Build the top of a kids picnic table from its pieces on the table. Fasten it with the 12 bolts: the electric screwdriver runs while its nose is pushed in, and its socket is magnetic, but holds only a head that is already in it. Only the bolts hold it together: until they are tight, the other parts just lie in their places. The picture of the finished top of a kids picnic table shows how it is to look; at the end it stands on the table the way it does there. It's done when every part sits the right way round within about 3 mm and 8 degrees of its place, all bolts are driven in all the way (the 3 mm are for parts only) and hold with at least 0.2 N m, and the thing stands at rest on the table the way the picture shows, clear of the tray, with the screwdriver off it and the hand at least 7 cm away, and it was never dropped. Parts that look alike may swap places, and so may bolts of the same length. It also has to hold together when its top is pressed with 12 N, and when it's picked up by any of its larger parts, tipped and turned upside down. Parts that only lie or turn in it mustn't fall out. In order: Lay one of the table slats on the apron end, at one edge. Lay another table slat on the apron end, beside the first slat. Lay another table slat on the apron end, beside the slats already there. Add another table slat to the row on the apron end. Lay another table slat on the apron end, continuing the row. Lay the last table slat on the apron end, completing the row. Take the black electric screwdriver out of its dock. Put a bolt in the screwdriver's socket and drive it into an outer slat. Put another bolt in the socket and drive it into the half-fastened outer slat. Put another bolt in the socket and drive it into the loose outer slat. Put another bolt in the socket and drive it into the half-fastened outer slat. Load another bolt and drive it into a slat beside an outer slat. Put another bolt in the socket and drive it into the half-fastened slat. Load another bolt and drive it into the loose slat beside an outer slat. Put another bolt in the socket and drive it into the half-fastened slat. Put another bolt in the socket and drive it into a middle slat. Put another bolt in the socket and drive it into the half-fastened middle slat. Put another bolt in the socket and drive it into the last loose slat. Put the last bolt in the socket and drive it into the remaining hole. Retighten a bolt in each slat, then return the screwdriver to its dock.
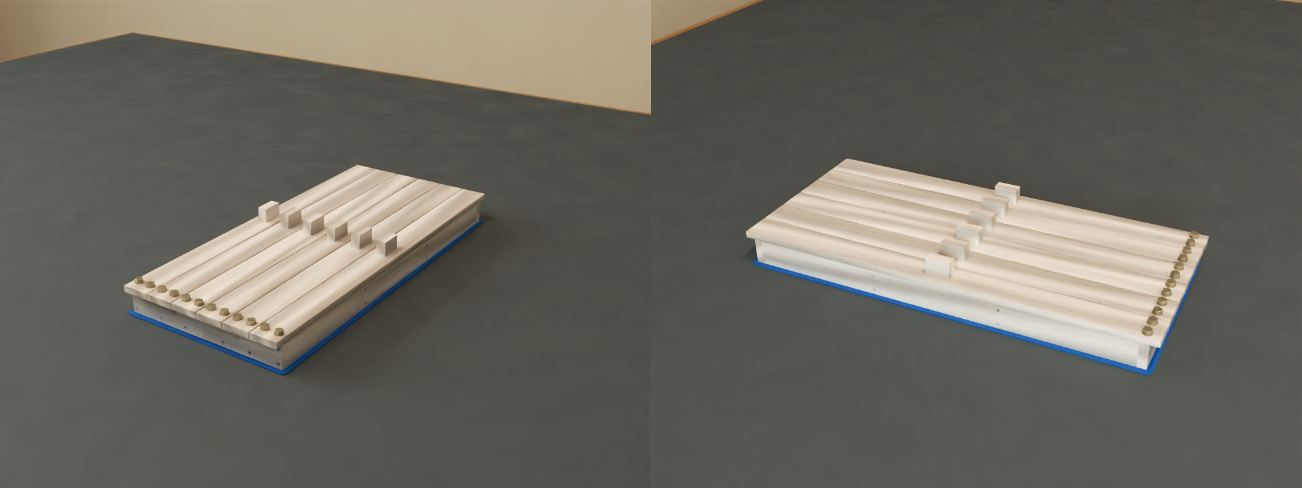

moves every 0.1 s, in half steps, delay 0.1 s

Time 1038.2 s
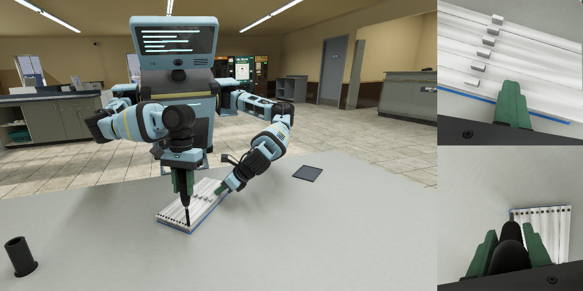C519 R470580387497599490407502537034e403536426 L493608431434569529542502591000e567544477

hold
hold
hold
hold
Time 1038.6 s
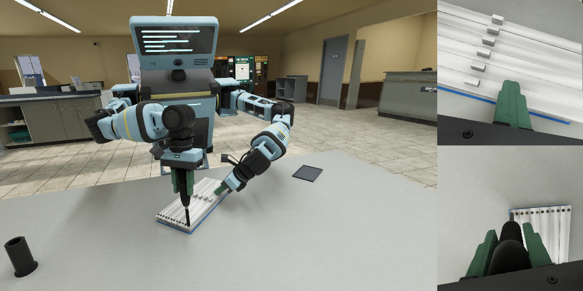C519 R470580387497599490407502537034e403536426 L493608431434569529542502591000e567544477

R500502500
R500494500
R500480500
R501464502 L500504500
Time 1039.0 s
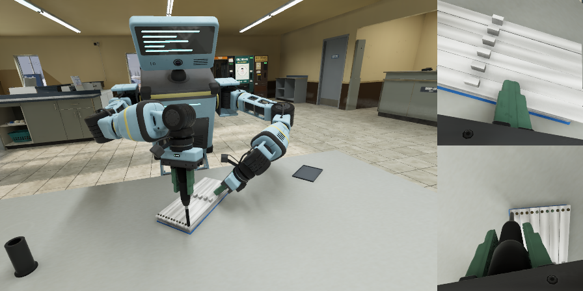C519 R470579387497599490407501537034e403536426 L493608431434569529542502591000e567544477

R503448505 L501496502
R508448509 L504482503500500500514
R507458508 L514458504500500500507
R506470506 L527442508500500500507e525462516
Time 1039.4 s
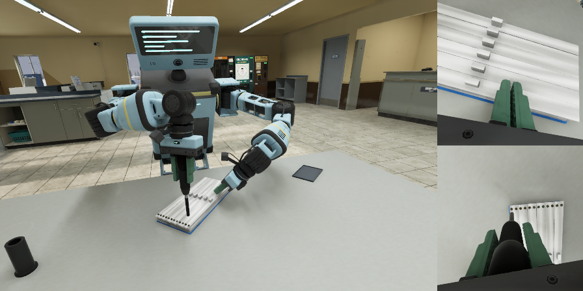C519 R471569388497599490407501537034e405531426 L493605431434569529542502591009e568544477

R503484505 L549438514
L570446518500500500507
L585454521
L592460524500500500508
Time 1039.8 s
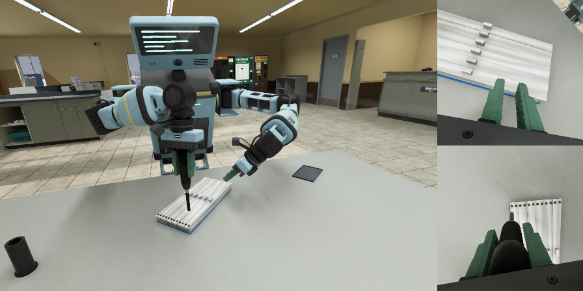C519 R472567388497599490407501537034e405529426 L505593435434569529542502591017e575536484

L595462527e538478552
L598464527500502500507
L596464524
L594466525502500499506
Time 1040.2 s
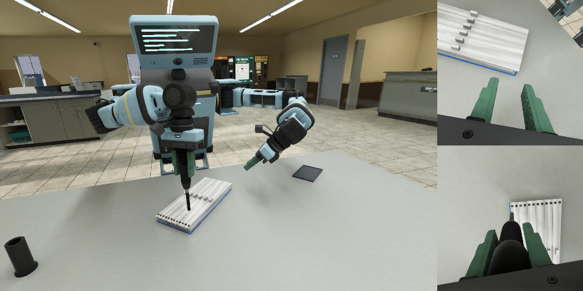C519 R472567388497599490407501537034e405528426 L526585440434570529542503591032e584532495

L588464522
L579470522e515484531
R500498500 L559478515
L538486511
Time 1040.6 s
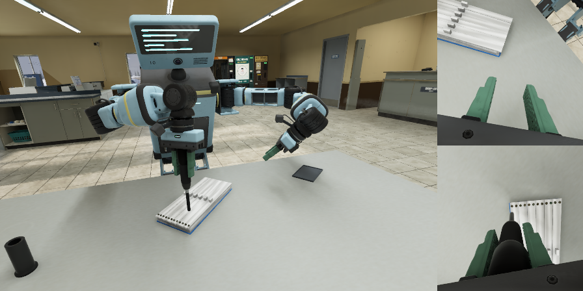C519 R472566388497599490407501537034e405529426 L545577445434570528542502591038e589529504

L519494505
L507498501500500500505
L500500500
hold
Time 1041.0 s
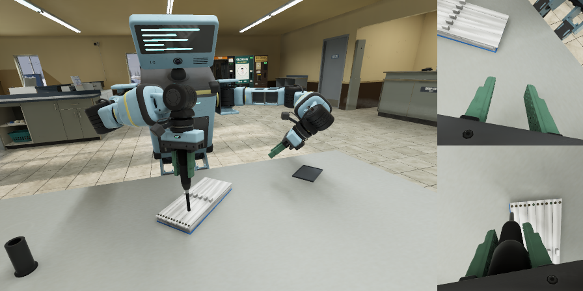C519 R472567388497599490407501537034e405528426 L548576446434570529542502591043e590528506

L500500500500500500497
L500500500
hold
hold
hold
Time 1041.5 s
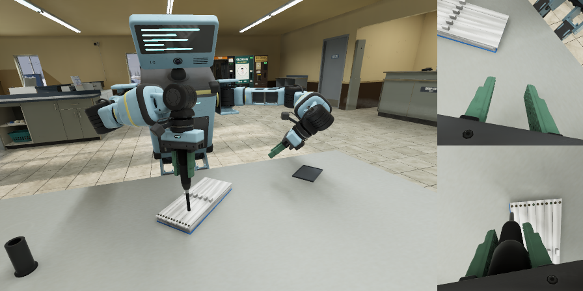C519 R472567388497599490407501537034e405528426 L548576446434570529542502591040e590528506

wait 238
R497498499
R487496498
R474492494
R452490488
R431486484e437482494
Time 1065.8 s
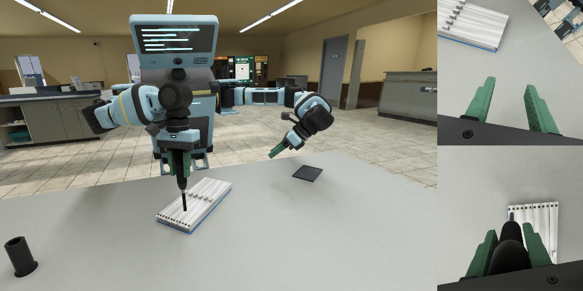C519 R468566387497599490407501537034e403528426 L548576446434569529542502591040e590528506

R414484482
R406482480
R403484479
R402482477
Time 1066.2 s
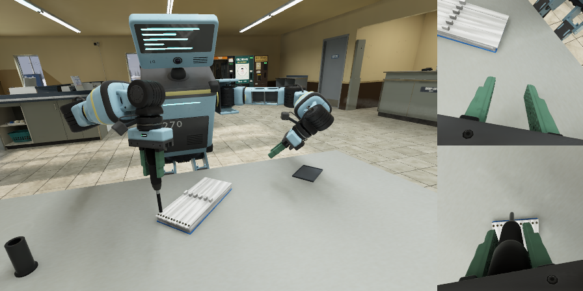C519 R449563383497599490407501537034e387526425 L548576446434570529542502591040e589528506

R405482478
R403482479
R403482479
R403482479
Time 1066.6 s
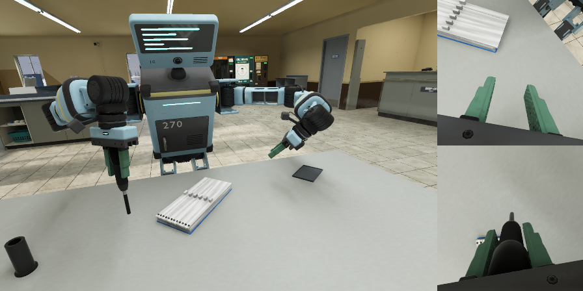C519 R428559378497599490407501537034e371526427 L548576446434569529542502591040e589528506

R402484477
R402484477
R405482478
R405480478
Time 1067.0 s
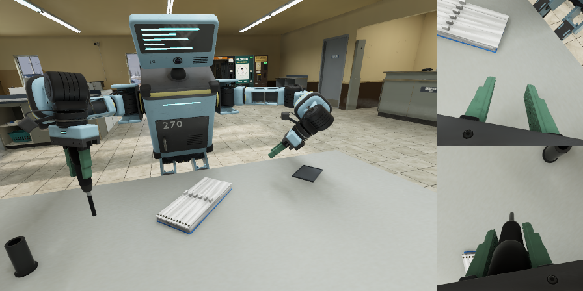C519 R407556373497599490407501537034e358525431 L548576446434570529542502591040e589528506

R402482477
R403486479e463486521
R402486477 Le499502498
R405486478
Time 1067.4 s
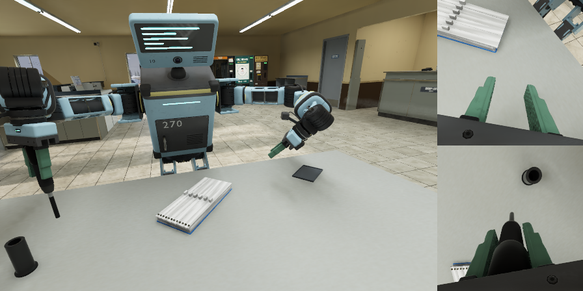C519 R386553368497599490407501537034e349523436 L548576446434570529542502591040e589528506

R414496482
R429502485
R457514490
R482518496
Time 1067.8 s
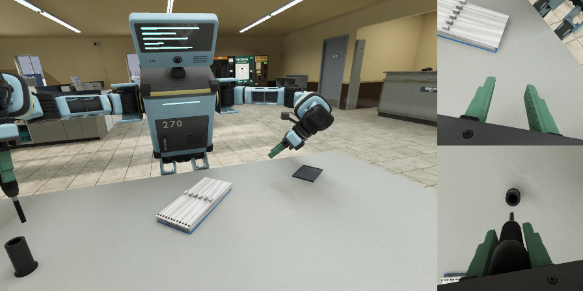C519 R368553364497599490407501537034e345522439 L548576446434570529542502591040e589528506

R497512499
hold
hold
hold
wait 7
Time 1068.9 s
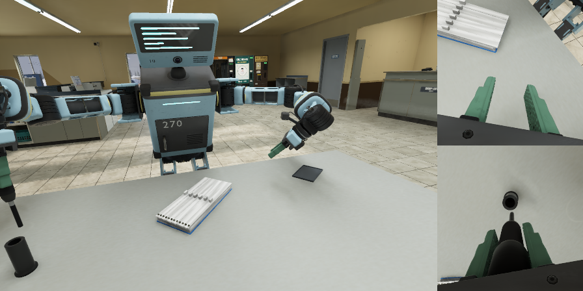C519 R367555364497599490407501537034e344523439 L548576446434570529542502591040e589528506

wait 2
R500498500
R498504492
R494512485
R492524477
R491536475
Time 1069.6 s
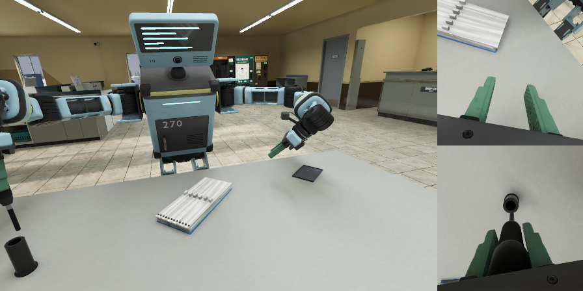C519 R367557361497599490407501537034e345523438 L548576446434570529542502591040e589528506

R494548485
R497558495
R497560499
R500558500
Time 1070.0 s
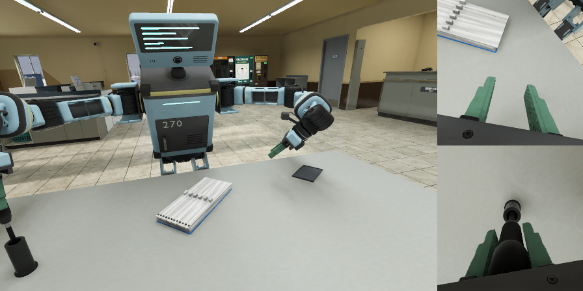C519 R365569358497599490407501537034e346527437 L548576446434570529542502591040e589528506

R500550500
R500540500 L500500500
R499530503
R501520502
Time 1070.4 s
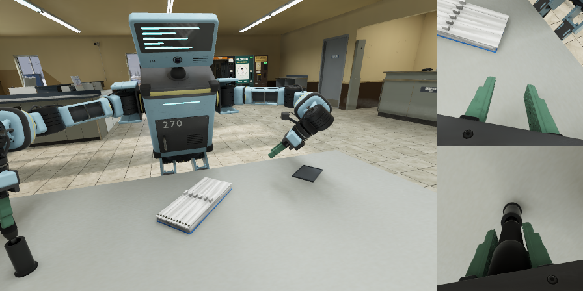C519 R365580358497599490407501537034e346532438 L548576446434570529542502591040e589528506

R500514500
R500514500
R500512500
R500506500
